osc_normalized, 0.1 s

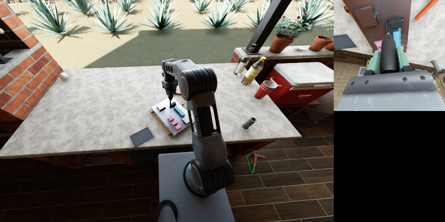R 567 94 213, -15 -9 -98, 53 -85 0, 37. Base. Head -4 54. Camera 13 162 764, 59 -4 -81, -7 -100 0

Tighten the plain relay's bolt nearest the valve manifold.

[0.002, 0.000, -0.009, 0.000, 0.000, 0.000, 1.00, 0.000, 0.000, 0.000, 0.000, 0.000]
